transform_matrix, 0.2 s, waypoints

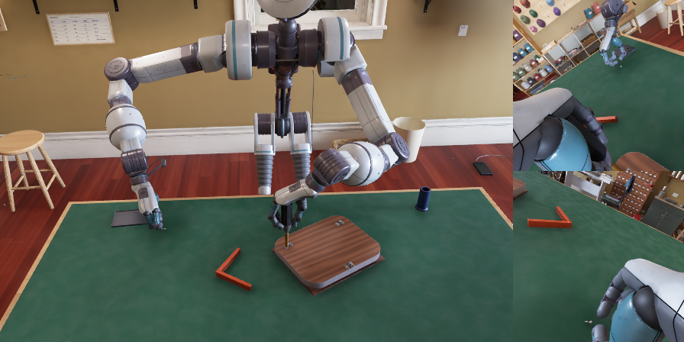R 537 -504 782, -4 18 -98, 99 15 -2, 3, tips 24 41 134, 27 75 135, 8 55 93. L 710 -43 913, 1 -4 -100, -2 100 -4, 23, tips 21 -38 153, 34 -81 154, 9 -81 154. Base. Camera 1793 -144 1795, -85 0 -53, 2 100 -3
right matrix: -0.140 0.989 -0.042 0.537 0.973 0.146 0.181 -0.504 0.185 -0.016 -0.983 0.782; gripper: 0.003; thumb: 0.024 0.041 0.134; index: 0.027 0.075 0.135; middle: 0.008 0.055 0.093
left matrix: -1.000 -0.018 0.006 0.710 -0.018 0.999 -0.042 -0.043 -0.005 -0.043 -0.999 0.913; gripper: 0.023; thumb: 0.021 -0.038 0.153; index: 0.034 -0.081 0.154; middle: 0.009 -0.081 0.154
base: 0.000 0.000 0.000

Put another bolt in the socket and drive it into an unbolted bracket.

right matrix: -0.179 0.982 -0.068 0.537 0.959 0.189 0.211 -0.507 0.220 -0.028 -0.975 0.784; gripper: 0.002
left matrix: -1.000 -0.018 0.006 0.709 -0.018 0.999 -0.043 -0.042 -0.005 -0.043 -0.999 0.915; gripper: 0.008; thumb: 0.024 -0.064 0.144; index: 0.032 -0.068 0.150; middle: 0.008 -0.070 0.150
